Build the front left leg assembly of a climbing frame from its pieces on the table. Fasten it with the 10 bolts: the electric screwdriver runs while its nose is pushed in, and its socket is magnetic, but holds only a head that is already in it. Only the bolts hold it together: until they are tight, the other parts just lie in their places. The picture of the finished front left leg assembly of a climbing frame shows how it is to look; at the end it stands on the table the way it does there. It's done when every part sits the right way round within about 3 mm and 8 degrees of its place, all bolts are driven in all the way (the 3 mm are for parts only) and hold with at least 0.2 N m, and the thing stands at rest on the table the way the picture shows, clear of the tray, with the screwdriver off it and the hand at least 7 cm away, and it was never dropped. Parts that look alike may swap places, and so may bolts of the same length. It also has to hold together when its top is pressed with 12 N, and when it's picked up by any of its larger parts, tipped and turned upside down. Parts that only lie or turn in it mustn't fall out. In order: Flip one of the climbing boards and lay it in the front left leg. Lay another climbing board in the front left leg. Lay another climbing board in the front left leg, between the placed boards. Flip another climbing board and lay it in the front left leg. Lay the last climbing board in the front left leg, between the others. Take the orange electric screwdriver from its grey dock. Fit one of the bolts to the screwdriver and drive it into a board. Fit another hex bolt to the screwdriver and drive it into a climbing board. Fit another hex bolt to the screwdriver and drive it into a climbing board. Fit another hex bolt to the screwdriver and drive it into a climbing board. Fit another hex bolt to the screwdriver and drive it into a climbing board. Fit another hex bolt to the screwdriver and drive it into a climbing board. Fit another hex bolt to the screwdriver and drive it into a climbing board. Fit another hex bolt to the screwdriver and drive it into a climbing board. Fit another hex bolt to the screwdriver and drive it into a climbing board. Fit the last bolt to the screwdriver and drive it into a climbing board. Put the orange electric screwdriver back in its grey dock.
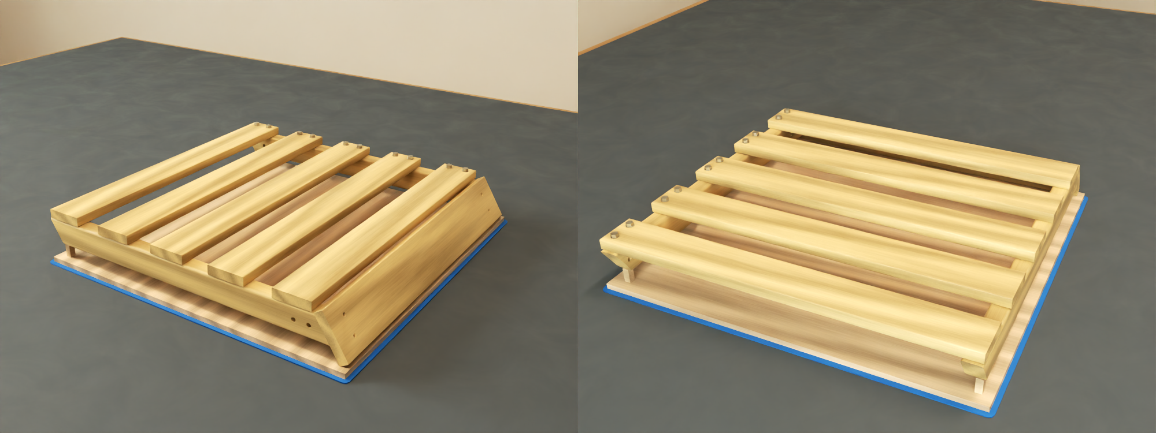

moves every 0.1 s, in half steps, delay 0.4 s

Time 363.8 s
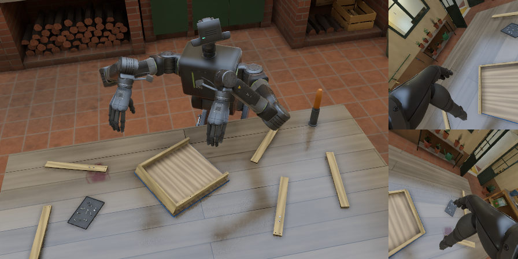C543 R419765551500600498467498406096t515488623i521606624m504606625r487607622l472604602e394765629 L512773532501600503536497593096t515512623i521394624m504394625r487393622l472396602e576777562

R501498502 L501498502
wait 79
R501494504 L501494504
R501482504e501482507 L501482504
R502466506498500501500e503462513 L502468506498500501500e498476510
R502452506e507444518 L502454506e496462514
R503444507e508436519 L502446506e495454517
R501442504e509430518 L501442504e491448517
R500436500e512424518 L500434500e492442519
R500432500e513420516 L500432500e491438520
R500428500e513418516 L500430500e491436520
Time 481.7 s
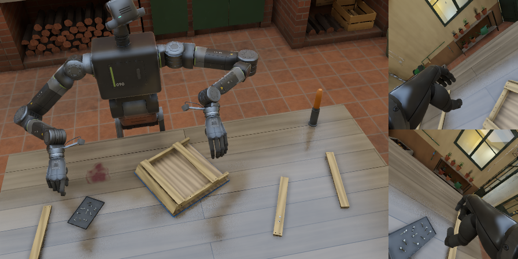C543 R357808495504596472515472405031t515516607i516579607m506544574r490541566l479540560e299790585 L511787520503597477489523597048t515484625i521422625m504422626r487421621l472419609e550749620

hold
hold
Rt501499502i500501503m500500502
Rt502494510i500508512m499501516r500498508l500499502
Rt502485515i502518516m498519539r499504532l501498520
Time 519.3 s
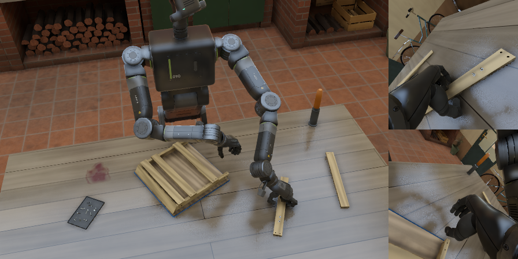C543 R528823556501600502578498563038t515520624i521573626m504573625r488573621l472576610e438792564 L582856505497600501405497530031t516485607i516421608m506457575r490460566l478461559e571780583

Lt501494499i501507500
Lt501488499i501512500
Lt501488499i501512500
Lt500497499i500503499m500500499
Lt500493497i501507496m500500497r500500497l501500498
Lt501486494i502513493
Lm500500497r500500497l501500497
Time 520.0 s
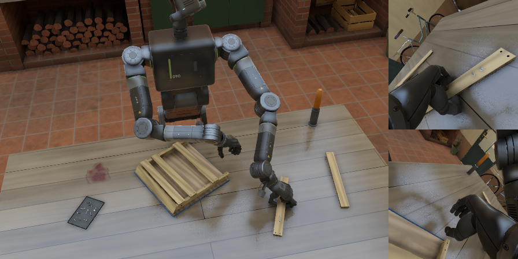C543 R528824556501600502578498563038t515520624i521573626m504573625r488573621l472576610e438792564 L583856505498600501405497530019t516477606i517430607m506457575r490460566l478461559e570780583

Lt502483495i503516494m500500497r500500497
Lt502483494m500500497r500500497l501500498
R496494501500500497500t500496500i500504500m500504500r500504500l500504500 L498492501m500500497r500500497l500500498
R489486496502502493500t500491500i500509500m500510500r500510500l501508500 L496480501m500500497r500500497l500500498
R474474490503506482500t500490500i500510500m500511500r500511500l500509500 L497460503m500500497l500500498
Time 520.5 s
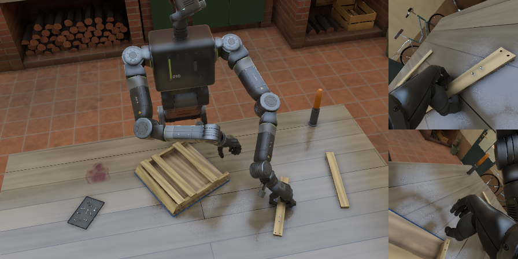C543 R528823556501600502578498563038t515520624i521573626m504573625r488573621l472576610e438792564 L582856505498600501405497530018t517476606i517430607m506457571r490460563l479461557e570780583

R454462481507512467500l500507499 L498434501m500500497r500499498l500499498
R436454472511516450500m500503500 L498418501m500500497r500499498l500499498e532464502
R423452464517520441500 L496410501m500499498
R416454462520520435500 L488412504498498504500m500499498r499499499l500499499
R415454461523520433500 L476420512499496511500l500499499
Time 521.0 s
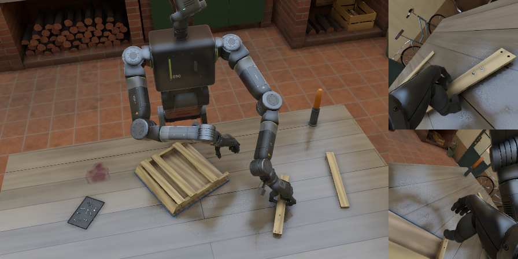C543 R525820554510599503579490561056t515512625i521583626m504583625r488583621l472585610e434793564 L582851505498600501405497530018t517476607i518430607m506456566r490460559l479461553e572779584

R416456459526520433500 L462430523498494522500r500499499
R421460458527518435500 L441448532498492532500r500498499
R421462458529516433500 L426458539496490539500e529496523
R419460460532512434500 L417464543495488545500
R420460461533510435500 L417462546496488547500
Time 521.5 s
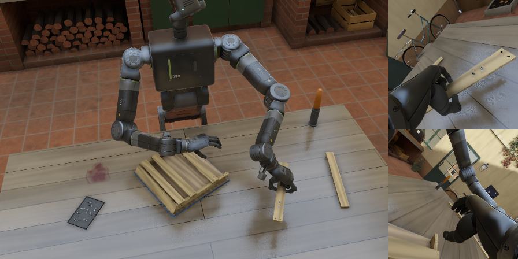C543 R505807545561579511569441542060t515510624i521584626m504584625r488585621l472587609e409805576 L579830506493600500404493529018t517476607i518430607m506455563r490459557l478459551e580770586

R425462460533506435500 L415464545499488547500
R436466464531504442500 L413464542499490547500
R452474472523502456500 L412464540499490547500e510514522
R469482484516500472500 L413466539500490548500
R484488493507500484500 L412464537502490550500
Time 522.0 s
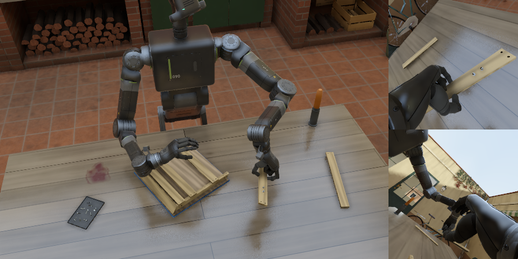C543 R484796534594529516526405515060t515510624i521584626m504584625r488585621l472587609e405814591 L557820516458591493411460521018t517476607i518430608m506455563r490457556l478459551e588770592

L413468536502492547500
L410466538502492547500
L412468540503494549500
L411470543503494549500
L411470543503494549500
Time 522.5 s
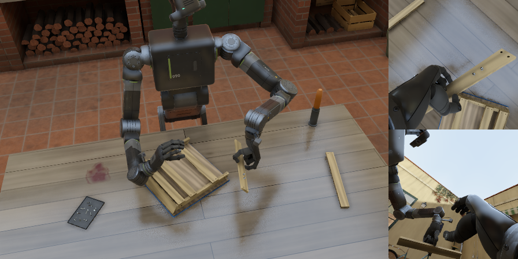C543 R474790528599498517498400500060t515510624i521584626m504584625r488585621l472587609e412816593 L534810526426566488433427514018t517476607i518430608m506455563r490457556l478459551e590775598

L410468544503496549500e492538522
L413468542505498547500
L416468539505498545500
L427470533503498539500
L446478525503500529500
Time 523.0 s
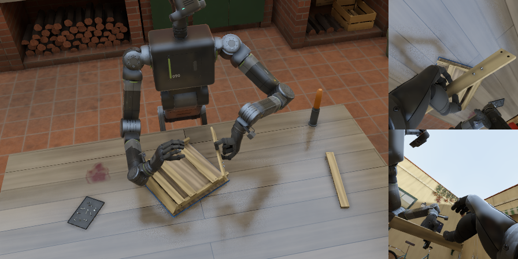C543 R474790528599498517498400500060t515510624i521584626m504584625r488585621l472587609e412816593 L510801536406531484467406508018t517476607i518430608m506455563r490457556l478459551e589784603

L465486518502500519500
L485494507500500510500
L495498504
hold
hold
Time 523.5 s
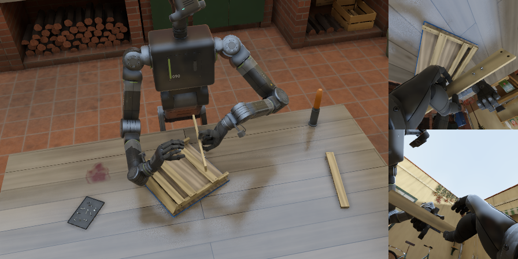C543 R474790528599498517498400500060t515510624i521584626m504584625r488585621l472587609e412816593 L491793544401500483500400504018t517476607i518430608m506455563r490457556l478459551e585793607

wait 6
R501498502
R508498504
R519498505
R536498510
R548500512
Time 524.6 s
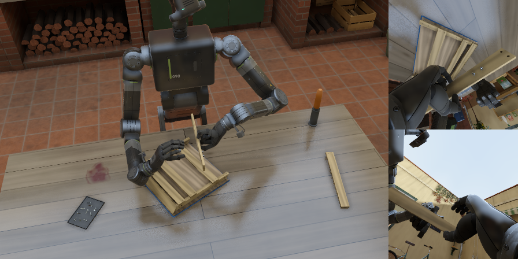C543 R474790528599498517498400500060t515510624i521584626m504584625r488585621l472587609e412816593 L490793545401497483502400504018t517476607i518430608m506455563r490457556l478459551e584795608

R551500513e520502502
R548500512501500502500
R539498510
R532498508
R522498505
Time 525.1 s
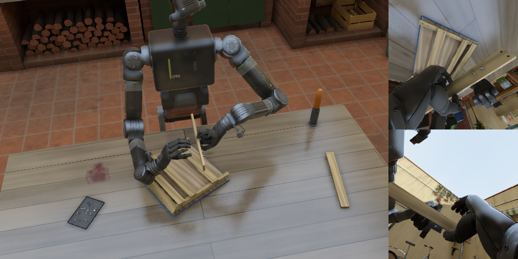C543 R482791530599498517498400500060t515510624i521584626m504584625r488585621l472587609e416817593 L490793545401497483502400504018t517476607i518430608m506455563r490457556l478459551e584795608

R514498504
hold
hold
hold
R498498501t500503500i500499500m500498500r500498500l500496500
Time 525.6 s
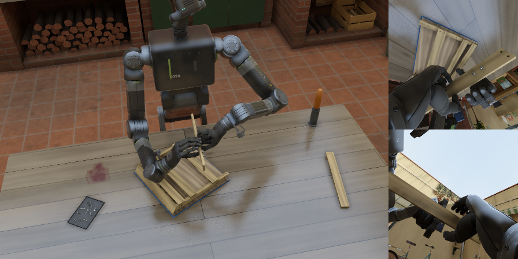C543 R491791531598498517498400499060t515510624i521584626m504584625r488585621l472587609e420818594 L490793545401497483502400504018t517476607i518430608m506455563r490457556l478459551e584795608

Rt500508500i500493500m500492500r500492500l500491500
Rt500512500i500489500m500488500r500488500l500487500
Rt500511500i500489500m500488500r500488500l500487500
Rt500510500i500487500m500488500r500488500l500492500
Rt500509500i500493500m500495500r500495500l500495500
Rt500499500i500498500m500499500r500495500l500496500
Rt500505499i500497499m500499499r500499500l500496500
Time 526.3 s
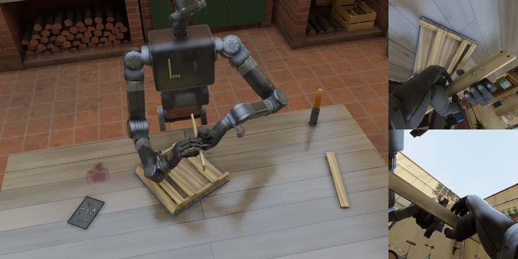C543 R491791531599498517498400499042t515519625i521576626m504575625r488576622l472575609e420818594 L490793545401497483502400504018t517476607i518430608m506455563r490457556l478459551e584795608

Rt500511497i500494498m500497499
Rt501515496i500492498m500496499r500498499
hold
Rt501515497i500490498m500494499l500498500
hold
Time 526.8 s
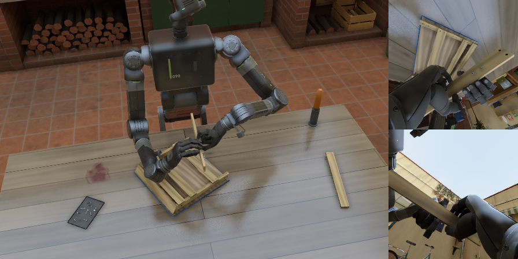C543 R491791531599498517498400499032t515522625i521569626m504570626r488569622l472567609e420818594 L490793545401497483502400504018t518476607i518430608m506455563r490457556l478459551e584795608

Rr500498500
Rt501515496m501495498
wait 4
Rr500497499
hold
hold
Rr500498499
hold
hold
Rr500499500
hold
hold
hold
Rr501498499
Rt500515497
hold
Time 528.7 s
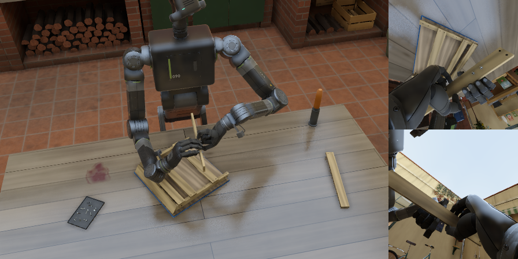C543 R491791531599498517498400499030t515523624i521569626m504569626r488569621l472564609e421818594 L490793545401497483503400504018t518476607i517430608m506455563r490457556l478459551e584795608

Rr500499500
hold
Lt500483493
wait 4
Li502517492
Rt501515497
R498498501
hold
hold
hold
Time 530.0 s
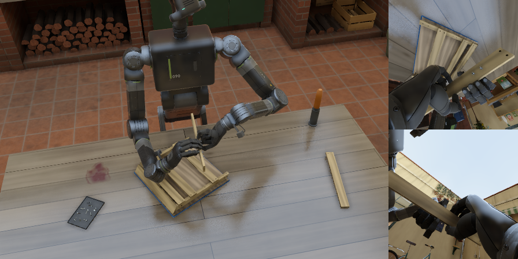C543 R491791531599498517498400499030t515523624i521569626m504569626r488569622l472564609e420818594 L490793545401497483503400504018t517476607i517430608m506455563r490457556l478459551e584795608

Rt501515496
hold
hold
Ri499490498
hold
hold
hold
hold
hold
hold
Rt500515497
hold
hold
Lt500483493
hold
hold
hold
hold
hold
hold
Li503517492
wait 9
Lt499483493
hold
hold
hold
hold
Lt500485494i503515493
Lt499493498i501507498
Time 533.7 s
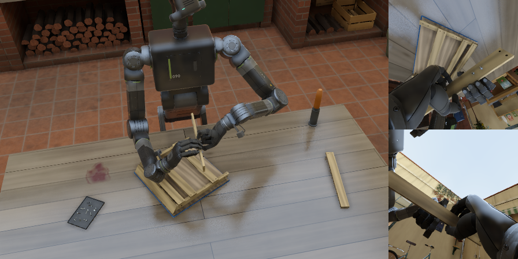C543 R491791531599498517498400499030t515523625i521569626m504569626r488569622l472564609e420818594 L490793545401497483503400504018t517476607i517430608m506455563r490457556l478459551e584795608

Lt500501500i500500501
Li500499500
Lt500502500i500498500
Lt500503500i500498499
Lt499504500i499497499
Lt498506500i499493499m500501505r500502504l500500503
Li499494500m500502507r500501504l500501503
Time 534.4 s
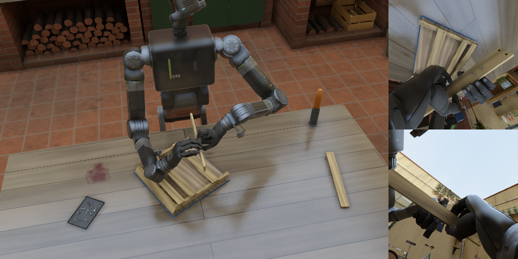C543 R491791531599498517498400499030t515523625i521569626m504569626r488569621l472564609e420818594 L490793545401497483503400504020t517477607i517429608m506455563r490457556l478459551e584795608

Lt500503500i500497500m500502507r500502507l501502506
Rm499495499 Lm500500506l500501503
Lm500499504r500500503l500500503
Lt500501500m500499503r500500502l500500502
Lr500500502
